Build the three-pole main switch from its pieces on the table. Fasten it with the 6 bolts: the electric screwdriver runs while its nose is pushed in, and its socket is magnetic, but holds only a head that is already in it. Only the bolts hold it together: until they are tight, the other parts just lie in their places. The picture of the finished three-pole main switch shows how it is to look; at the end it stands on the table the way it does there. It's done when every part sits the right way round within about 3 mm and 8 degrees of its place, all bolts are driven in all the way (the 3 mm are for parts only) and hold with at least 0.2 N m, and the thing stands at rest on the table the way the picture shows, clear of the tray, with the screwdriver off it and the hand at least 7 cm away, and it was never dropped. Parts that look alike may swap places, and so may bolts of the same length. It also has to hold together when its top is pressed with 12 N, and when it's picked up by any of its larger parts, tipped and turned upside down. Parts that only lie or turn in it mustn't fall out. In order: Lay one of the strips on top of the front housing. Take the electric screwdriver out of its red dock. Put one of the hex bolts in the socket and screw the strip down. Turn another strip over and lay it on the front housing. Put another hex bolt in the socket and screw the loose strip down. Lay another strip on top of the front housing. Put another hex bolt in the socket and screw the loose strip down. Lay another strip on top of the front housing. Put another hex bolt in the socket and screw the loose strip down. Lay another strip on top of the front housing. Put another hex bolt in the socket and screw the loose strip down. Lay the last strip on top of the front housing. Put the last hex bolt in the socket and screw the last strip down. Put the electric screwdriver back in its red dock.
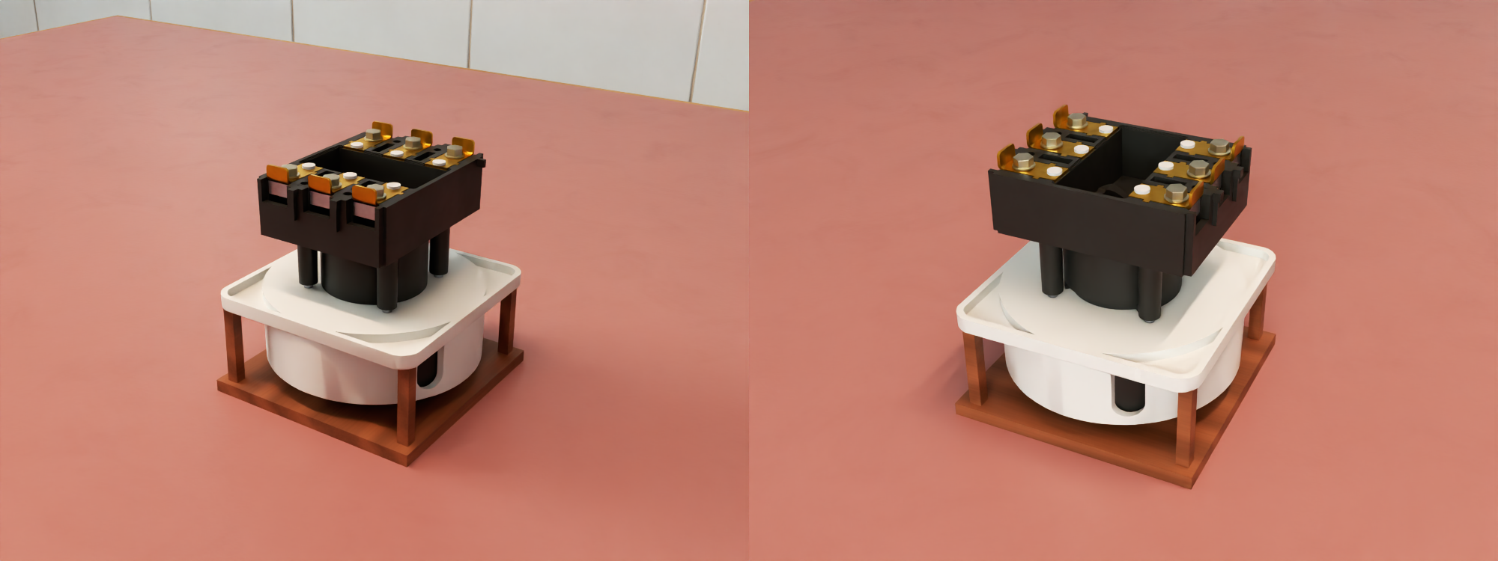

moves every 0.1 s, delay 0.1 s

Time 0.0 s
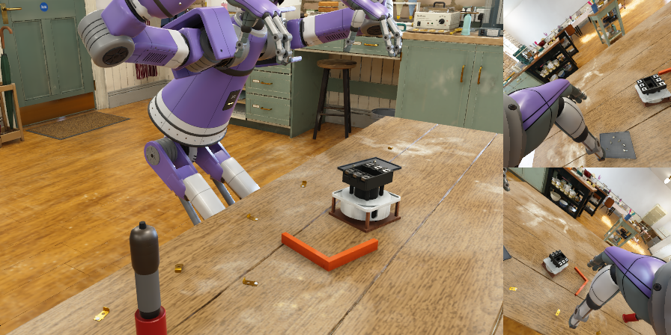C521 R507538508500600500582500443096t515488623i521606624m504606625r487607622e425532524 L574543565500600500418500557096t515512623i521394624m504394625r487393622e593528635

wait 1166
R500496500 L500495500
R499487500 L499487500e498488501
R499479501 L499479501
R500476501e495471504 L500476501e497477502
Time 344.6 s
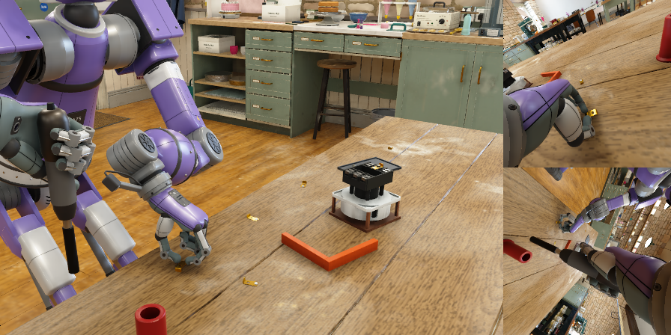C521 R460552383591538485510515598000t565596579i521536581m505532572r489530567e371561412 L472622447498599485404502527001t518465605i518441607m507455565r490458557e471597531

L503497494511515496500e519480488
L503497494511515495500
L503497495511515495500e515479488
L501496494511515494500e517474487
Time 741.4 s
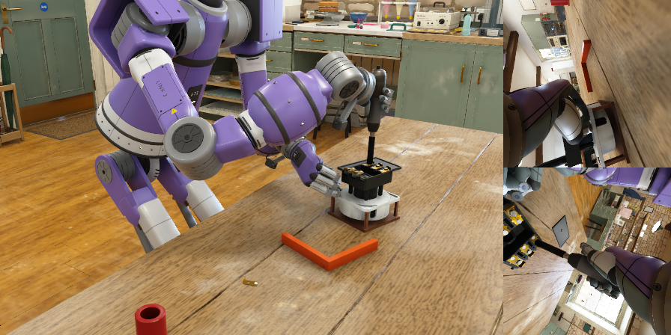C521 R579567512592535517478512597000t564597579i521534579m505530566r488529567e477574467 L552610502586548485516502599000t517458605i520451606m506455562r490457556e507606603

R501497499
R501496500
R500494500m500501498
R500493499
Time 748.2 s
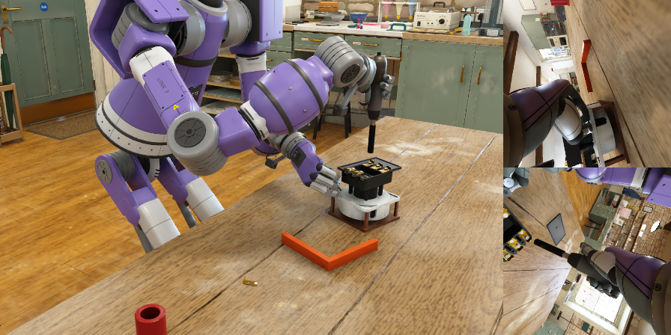C521 R579560512592535517478512597000t564597579i521534579m505530566r489529567e479571466 L552610502586548485516502599000t517458605i520451606m506455562r490457556e507606603

R499497499
R496489497 L502507500e506500501
R491480493 L502505500e510499501
R480474487500501501500 L502503501e511498501
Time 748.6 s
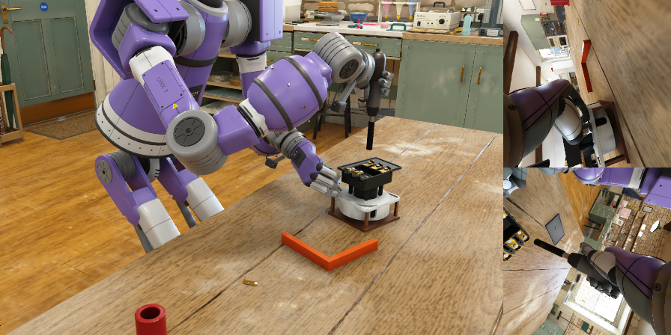C521 R578557511592535517478512597000t564597579i521534579m505530566r489529567e479570465 L552610502586549485516501599000t517458605i520451606m506455562r490457556e508606603

R469472480500503501500 L501500500e511498501
R462474476500503500500 L501498500e511498500
R461476472500503500500 L499496501t502491495i502507495
R462480471500503501500e463488482 L491492502500501500500t501492496i501506496m500500501r500500501e502500501
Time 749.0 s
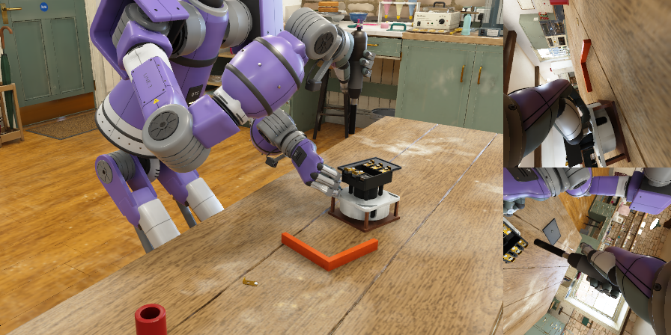C521 R564546502593534513482512598000t564597579i521534579m505530566r489529567e470566458 L552610502586549486516500599000t517458606i520451607m506455562r490457556e513606603

R463483468500504501500 L483490504500504500500
R464486464500504501500 L477491505500510499500t501493496m500500501
R466490462500504501500 L474495506500515500500t501494497i499504497m500500501r500500501
R468495459500504501500 L475497506500518500500t501495497m500500502r500501501
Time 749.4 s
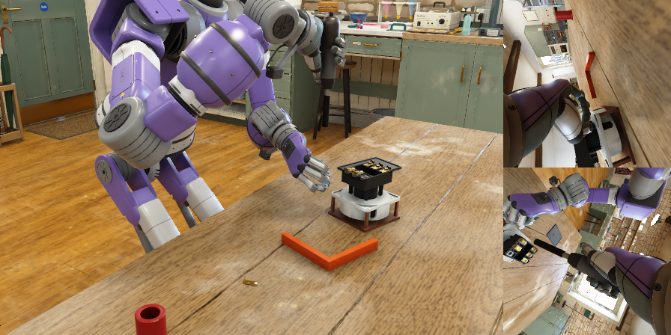C521 R549539487593535508488512599000t564597579i521534579m505530566r489529567e455562451 L544606504584548477526500597000t518458606i522451607m506455563r490457556e514605606

R471499457500504501500 L479498505500519500500r500501502
R474502454500504500500 L481499503500519500500t501499498i500500498m500500502r500501503
R476506453500504500500 L483500501500519501500t501505500i499494500m500501506r500501505
R479510453500504501500e473496502 L486501500501519501500t501508501i499491501m500501504r500501506
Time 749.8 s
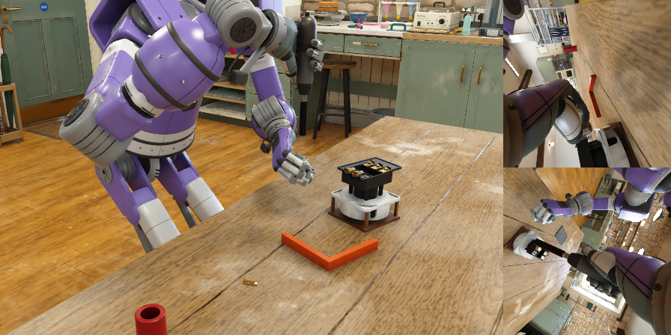C521 R537538469594534502493512599000t564597579i521534579m505530566r489529567e439560450 L534605504575548455551500586000t516458605i519449607m506455566r490458559e522602615

R482513452500505501500 L488501499501519502500m500501507r500501505
R485515452500505501500 L490501497502519502500i499496501m500500505r500501504
R488517453500504501500 L492502495502519503500m500500503
R490519453500504501500 L495502494503519503500m500500501
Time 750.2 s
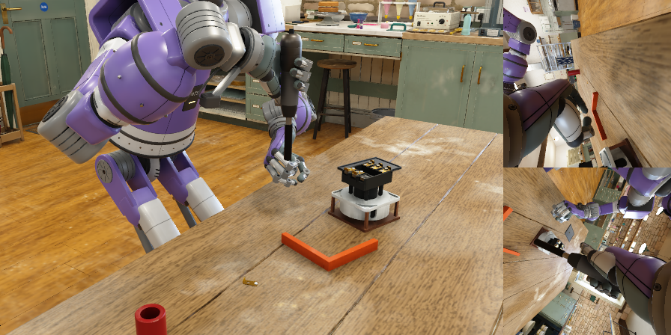C521 R530544448594534497499512599000t564596579i521534579m505530566r489529567e431559451 L528606503559551437573500568002t517465607i518441608m506457574r490460566e536595618

R492521453500504501500e500499499 L497501493504518503500
R493522454500505501500 L499501491506518504500
R495520460500504501500 L500501490508518505500
R497515471500503501500 L503500489509517505500
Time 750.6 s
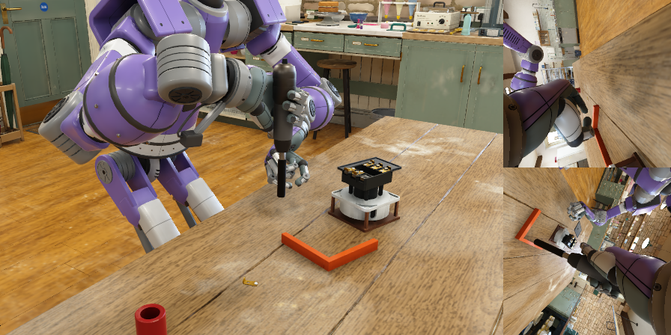C521 R526552429593535492504511599000t564596579i521534579m505530566r489529567e431559451 L526607499538558428588500547002t517466607i518441608m506457574r490460566e552585614

R498510481 L504500488510516504500
R499505491 L505500487511515504500
L505499487513514504500
L505499488514513504500
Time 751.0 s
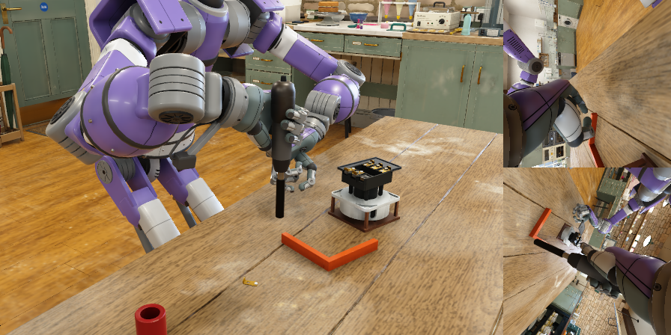C521 R526556422593535490506511599000t564596579i521534579m505530566r489529567e434559450 L527607495518570431597500526002t517466607i518441608m506457574r490460566e566570603

L505499488515513503500
L505500488515512502500
L505499488515511502500
L505499489516510501500
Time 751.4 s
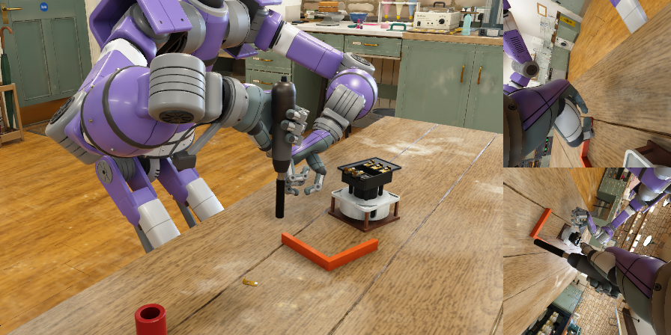C521 R526556422593535490506511599000t564596579i521534579m505530566r489529567e434559450 L529608490504584446600500508002t517466607i518441608m506457574r490460567e569562588

L504499489517509500500
L504500489517508500500
L504500489517508499500
L504500490517508498500
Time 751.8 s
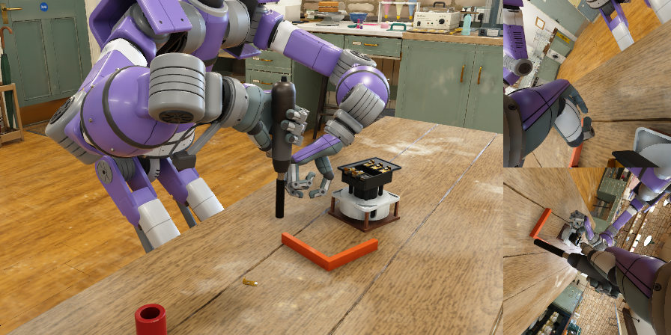C521 R526556422593535490506511599000t564596579i521534579m505530566r489529567e434559450 L530608486497595467600502494002t517466607i518441608m506457574r490460566e566557571

L504501490517508497500
L504501491516507497500
L503500491514505497500
L503500493510503498500
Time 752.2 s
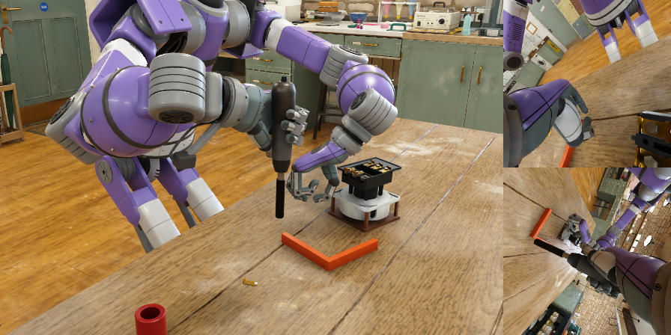C521 R526556422593535490506511599000t564596579i521534579m505530566r489529567e434559450 L532608483497600491599502483002t517466607i518441608m506457574r490460567e556552553

L502500495507502498500
hold
hold
hold
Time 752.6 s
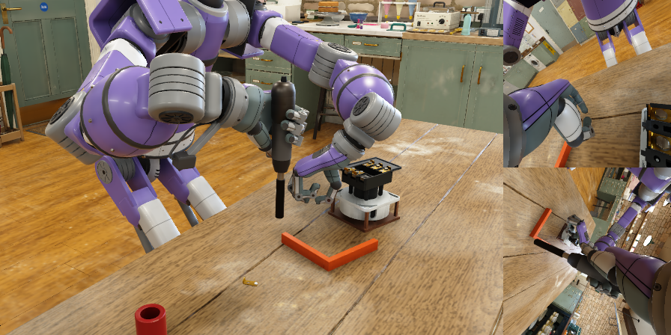C521 R526556422593535490506511599000t564596579i521534579m505530566r489529567e434559450 L533608482499600500598501481002t517466607i518441608m506457574r490460566e549549544

hold
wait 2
B500496500
B500491500
B500486500
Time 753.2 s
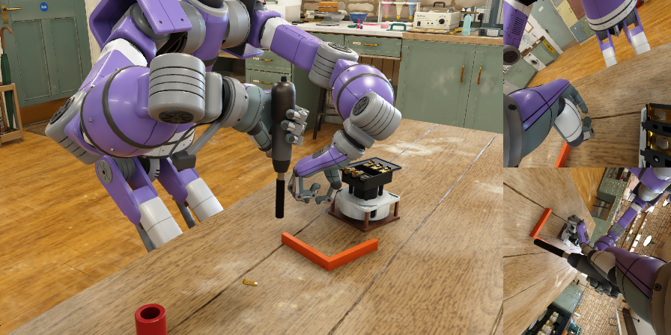C521 R526556422593535490506512599000t564596579i521534579m505530566r489529567e434559450 L533608482499600500598501481002t517466607i518441608m506457574r490460567e549549544

B500482500
B500477500
B499474500
R499500499 B499470500
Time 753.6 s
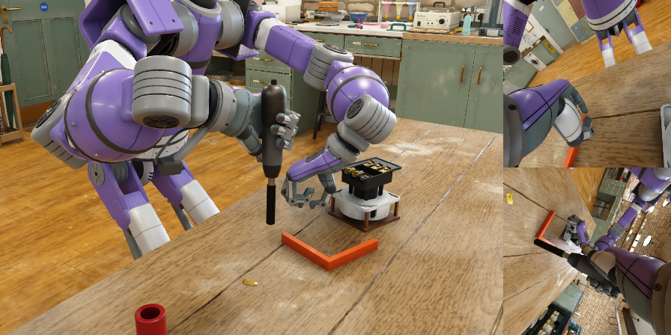C521 R522556416593535490506512599000t564596579i521534579m505530566r489529567e429559444 L528608475499600500598501481002t517466607i518441608m506457574r490460566e544549538

B500468501
B500466501
B499464500
B499462500
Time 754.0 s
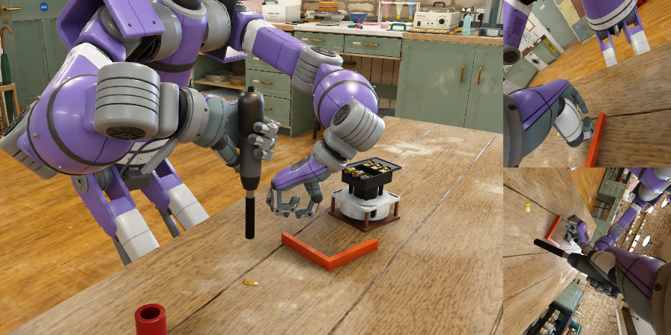C521 R514556405593535490506511599000t564596579i521534579m505530566r489529567e422559433 L521608464499600500598501481002t517466607i518441608m506457574r490460567e537549527

B500462500
B500463500
B500464500
B499465501
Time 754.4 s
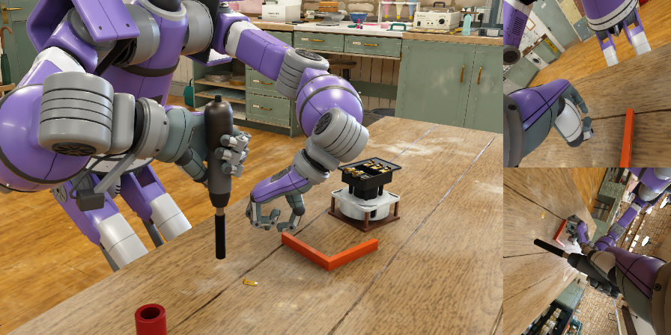C521 R504556391593535490506511599000t564596579i521534579m505530566r489529567e412559420 L511609451499600500598501481002t517466607i518441608m506457574r490460566e527549514

B499468501
B499471500
B500475500
B500478500
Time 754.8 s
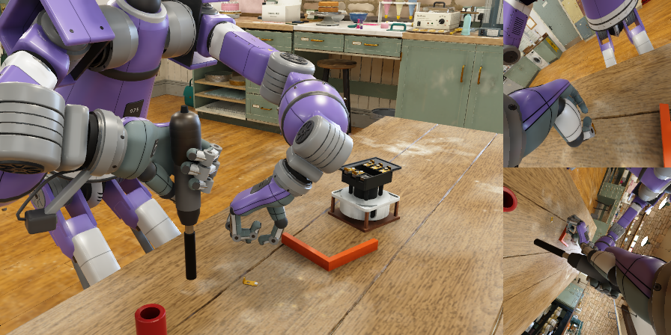C521 R496556380593535490506511599000t564596579i521534579m505530566r489529567e404559408 L503608440499600500598501481002t517466607i518441608m506457574r490460566e519549502

B500483500
B500488500
B500493500
hold
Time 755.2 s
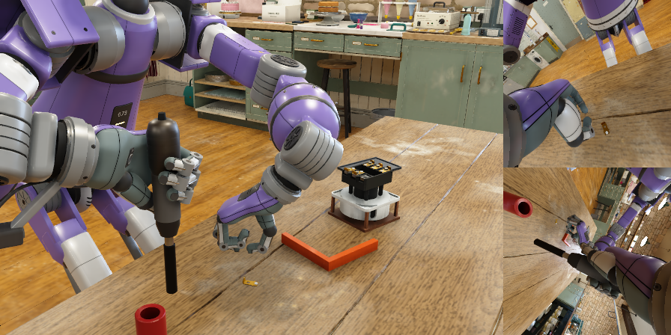C521 R492556374593535490506511599000t564596579i521534579m505530566r489529567e400559402 L499609433499600500598501481002t517466607i518441608m506457574r490460566e515549496

hold
hold
hold
hold
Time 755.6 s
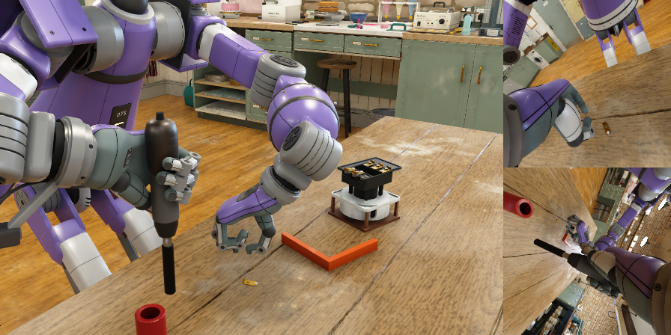C521 R492556374593535490506511599000t564596579i521534579m505530566r489529567e400559401 L499608433499600500598501481002t517466607i518441608m506457574r490460567e515549496

hold
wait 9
L500504500
L500511500
L500517500500501500500
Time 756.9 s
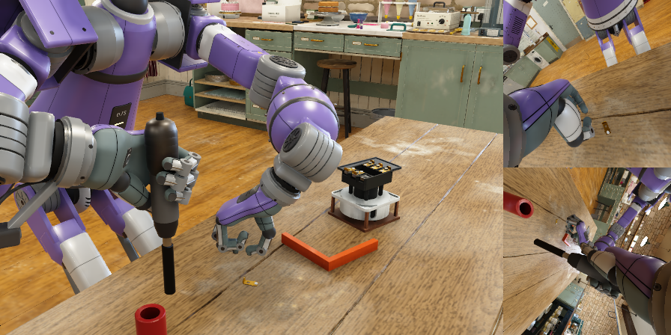C521 R492556373593535490506511599000t564596579i521534579m505530566r489529567e400559401 L499610433499600500598501481002t517466607i518441608m506457574r490460566e514550495

L499518500
L499514500
L500507500
hold
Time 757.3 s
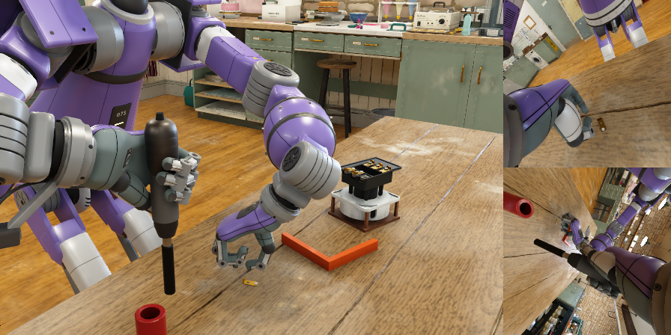C521 R492556373593535490506511599000t564596579i521534579m505530566r489529567e400559401 L498616433499600500598501480002t517466607i518441608m506457574r490460567e511553494

hold
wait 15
L501505502
L501510505
L502513506
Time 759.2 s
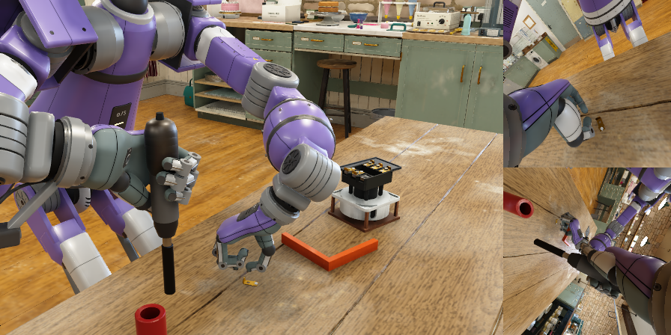C521 R492556373593535490506511599000t564596579i521534579m505530566r489529567e400559401 L499618434499600500598501480002t517466607i518441608m506457574r490460567e511553494

L501514505
L500513503500499500500
L500510502
L501507501
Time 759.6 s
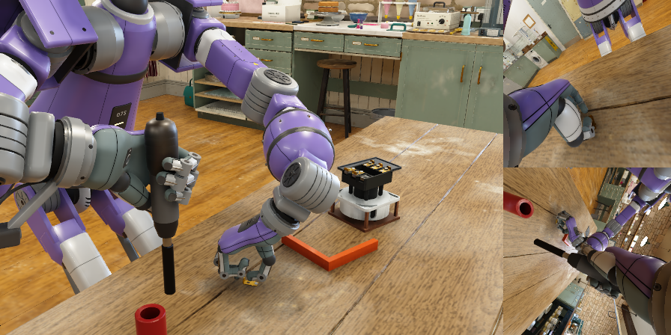C521 R492556373593535490506511599000t564596579i521534579m505530566r489529567e400559401 L499623435499600500598501481002t517466607i518441608m506457574r490460566e511556495

L500504500
L500503500
hold
hold
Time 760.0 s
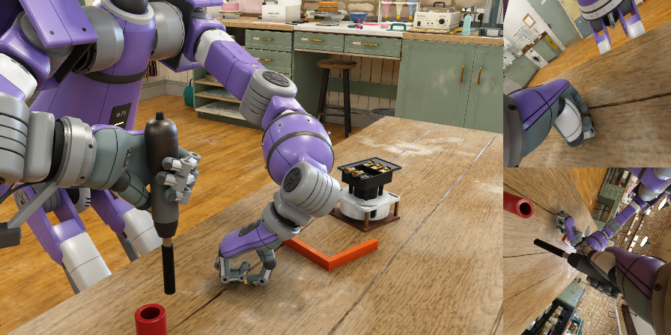C521 R492556373593535490506511599000t564596579i521534579m505530566r489529567e400559401 L499625435499600500598501481002t517465606i518441608m506457574r490460567e510557495

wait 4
Li500500499
L500502500
L500503500
hold
L499502501t501502501
Lt500499501i500502500
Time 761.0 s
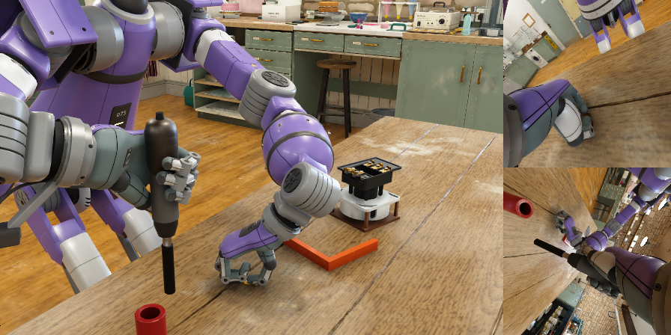C521 R492556373593535490506511599000t564596579i521534579m505530566r489529567e400559401 L499625435499600500598501481001t517465606i518440607m506457574r490460566e510557495

Lt500499500i500501500r500500499
Lt500497499i500503499m500500497r500500497
Lt501497499i501503499
Lm500500497r500500497
Lt500498499i500502499m500500497r500500497
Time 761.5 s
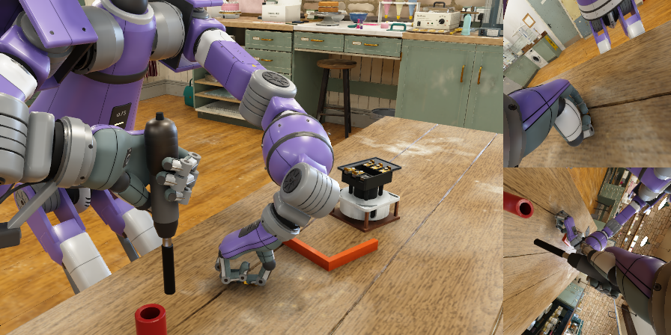C521 R492556373593535490506511599000t564596579i521534579m505530566r489529567e400559401 L499625435499600500598501481000t518462605i519443606m507457572r490460564e510557495

Lt500499500i500501500m500500497r500500497
L500501500t500499500i500501500m500500497r500500497
Lt500499500i500502500m500500497r500499497
Lt500498500m500500497r500499497
Lm500500497
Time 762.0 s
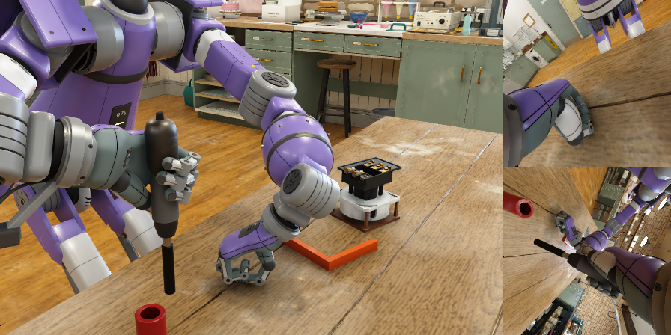C521 R492556373593535490506511599000t564596579i521534579m505530566r489529567e400559401 L499625436499600500598501481000t518460604i519445606m507457567r490460559e510557495

Li500502500m500499498r500499498
Lt500498500m500499498
Lr500499499
Lm500499499r500498499
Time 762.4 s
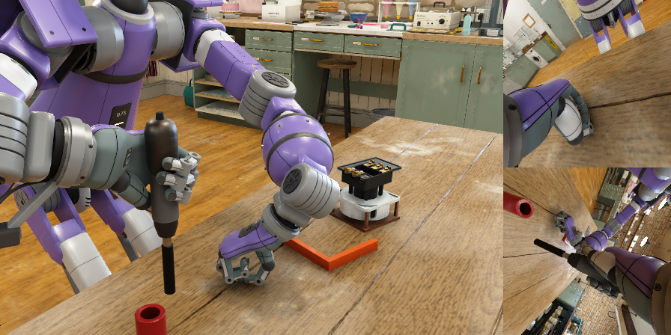C521 R492556373593535490506511599000t564596579i521534579m505530566r489529567e400559401 L499625436499600500598501481000t518459604i519446606m507456564r490458557e510557495

hold
L500500500
L501494501
L503487503i500503499
L509481508500497501500t500498499
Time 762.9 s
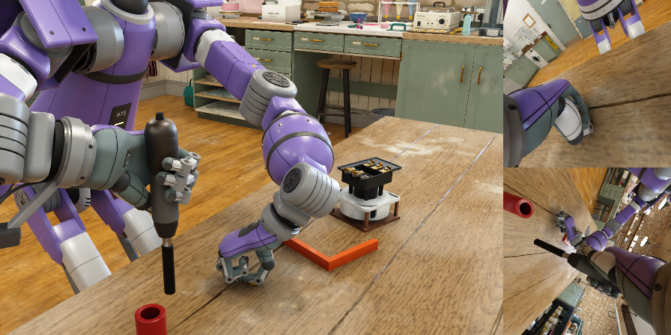C521 R492556373593535490506511599000t564596579i521534579m505530566r489529567e400559401 L499624436499600500598501481000t518459605i519446607m507455563r490456556e511557496

L516478514500494503500t500497499e528492523
L525476521500490504500
L530476525500487505500
L533476528499485505500i501503498
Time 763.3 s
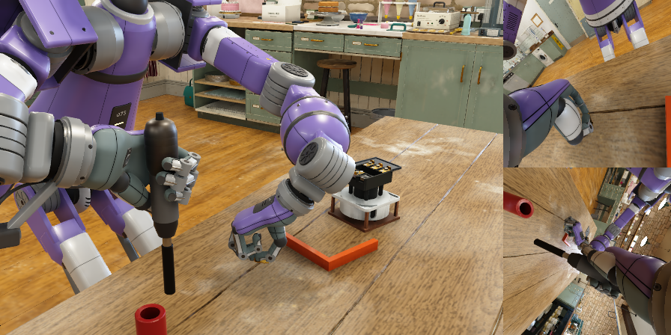C521 R492556373593535490506511599000t564596579i521534579m505530566r489529567e400559401 L505615441496600499599504489000t518459605i519446607m507455563r490456556e522554505

L536477530499485505500e529494546
L536479531499485506500
L536480531499485506500
L535482532498485505500e515494543
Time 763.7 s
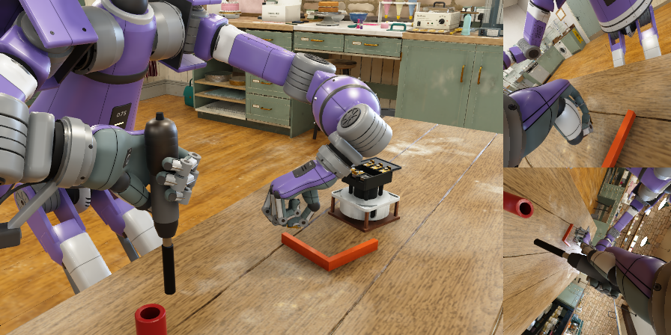C521 R492556373593535490506511599000t564596579i521534579m505530566r489529567e400559401 L520605454489599496599511511000t518459605i519446607m507455563r490456556e534552525

L535482532498485505500
L535483531498485505500
L536485532498484505500
L537485532497484505500t501497499e505494539
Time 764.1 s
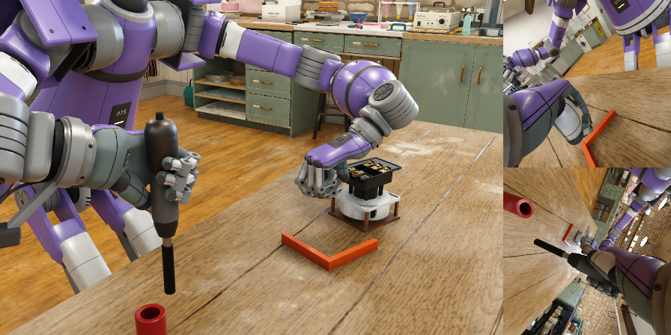C521 R492556373593535490506511599000t564596579i521534579m505530566r489529567e400559402 L535597467484598490593519533000t518459605i519446607m507455563r490456556e539550543

L536486532497484504500
L535488531496484504500
L532492528496485504500
L528499525497486503500
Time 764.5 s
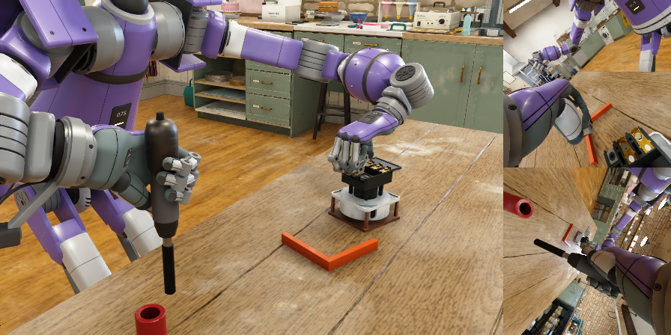C521 R492556373593535490506511599000t564596579i521534579m505530566r489529567e400559401 L550591480481596480581527552000t518459605i520446607m507455563r490456556e540548559

L521504519498490502500
L511509511499495501500
L504509504
L501506501
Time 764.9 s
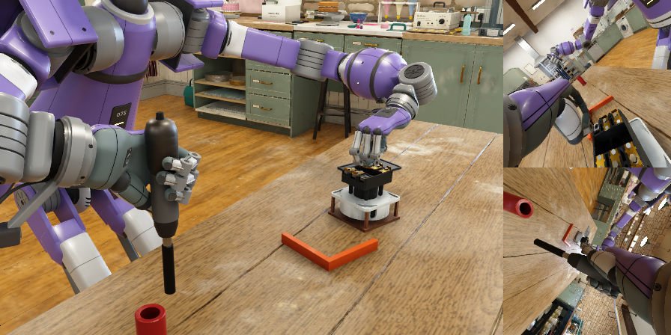C521 R492556373593535490506511599000t564596579i521534579m505530566r489529567e400559401 L559592488481595474571531563000t518459605i520446607m507455563r490456556e539549566

L500502500500500500500
hold
hold
hold
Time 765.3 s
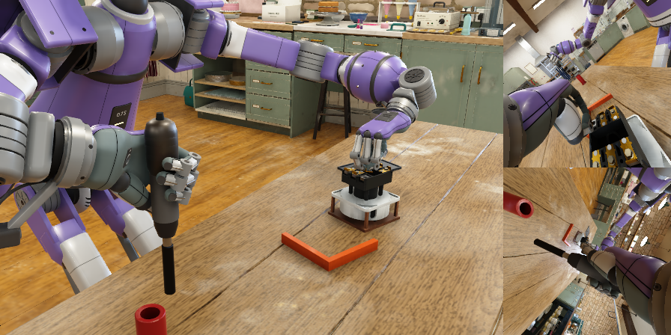C521 R492556373593535490506511599000t564596579i521534579m505530566r489529567e400559401 L559594489481595474571531563000t518459605i520446607m507455563r490456556e538550566

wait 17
Li500503499
hold
hold
Li501504498
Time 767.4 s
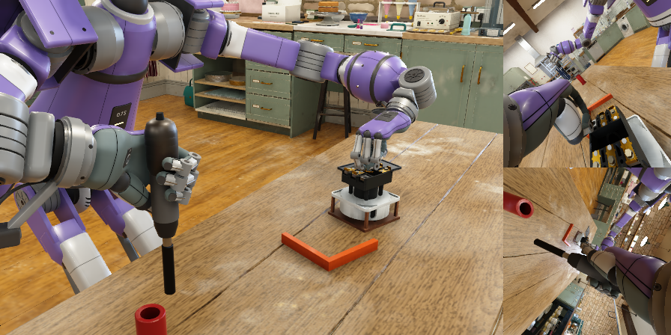C521 R492556373593535490506511599000t564596579i521534579m505530566r489529567e400559401 L559594489481595474571531563000t518459605i519446607m507455563r490456556e538550566

hold
hold
L500502501500501500500t501496498
L500504501500503501500
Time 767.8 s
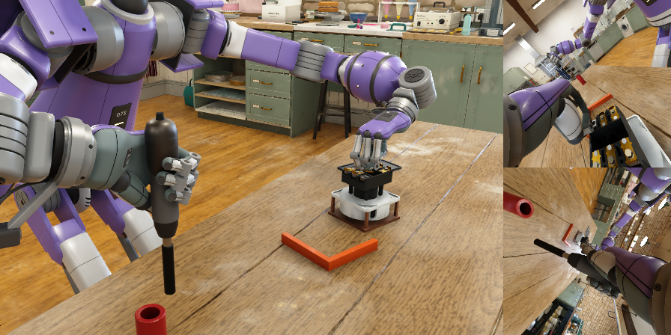C521 R492556373593535490506511599000t564596579i521534579m505530566r489529567e400559401 L559594489481595474571531563000t518459605i520447607m507455563r490456556e538550566

L499505501501503501500
L499504500
L500502500
L500502500
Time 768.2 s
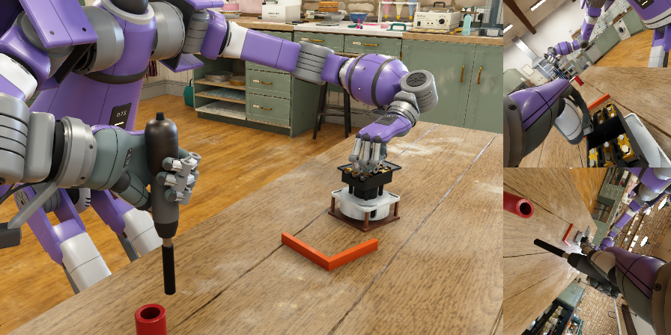C521 R492556373593535490506511599000t564596579i521534579m505530566r489529567e400559401 L559596489480595475573532561000t518459605i520447607m507455563r490456556e539551564

Le501497500
L499501501500499501500
L499500502501499501500
L499501501501499501500
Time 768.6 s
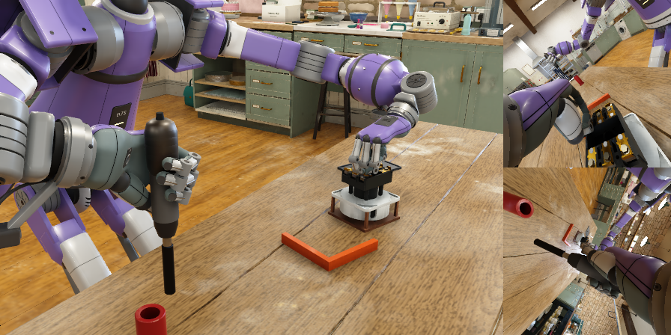C521 R492556373593535490506511599000t564596579i521534579m505530566r489529567e400559401 L559596489479595475572532562000t518459605i520447607m507455563r490456556e539550564

L500500500503500501500
L500501500505501502500
L500501499507502501500
L500501498509502499500
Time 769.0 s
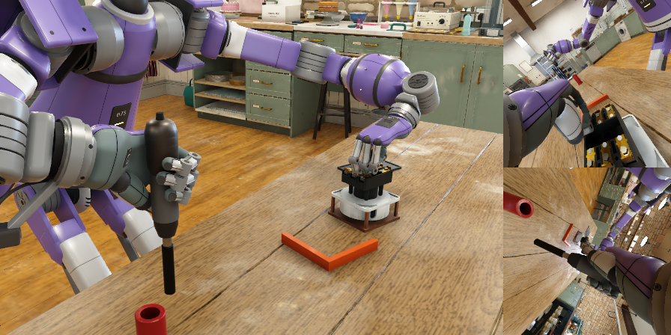C521 R492556373593535490506511599000t564596579i521534579m505530566r489529567e400559401 L559597489477595481572530563000t518459605i520447607m507455563r490456556e539550563

L500501499508502497500
L500501500505502497500
L500501500503501497500
L500501500502500498500
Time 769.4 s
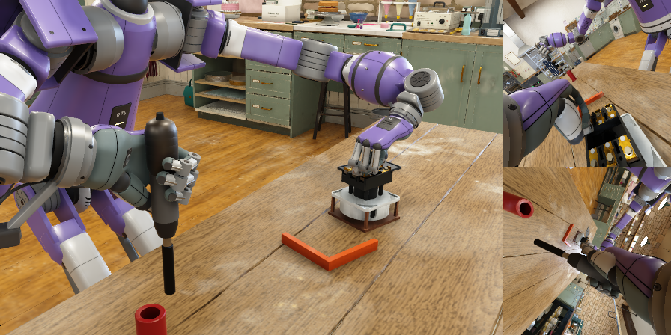C521 R492556373593535490506511599000t564596579i521534579m505530566r489529567e400559401 L559597489480597491574521563000t518459605i520447607m507455563r490456556e540548559

L501500500501500499500
L501500500501500499500
L501501500501500498500
L500501500502500497500
